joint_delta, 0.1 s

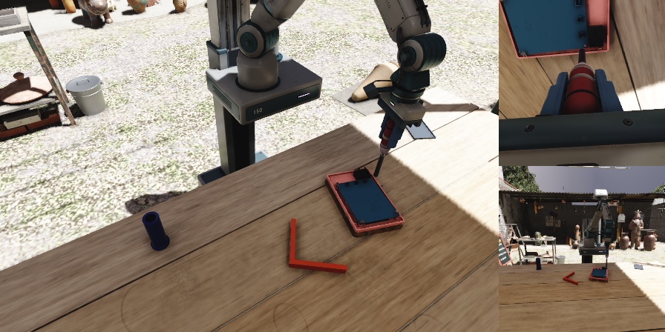R joints -28 34 -27 97 17 53 103, 581 75 189, 0 -2 -100, -95 31 -1, 30. Torso joints 506. Base. Camera 940 -530 688, -63 35 -69, 50 87 -2

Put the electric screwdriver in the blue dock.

R498494498498497508502470
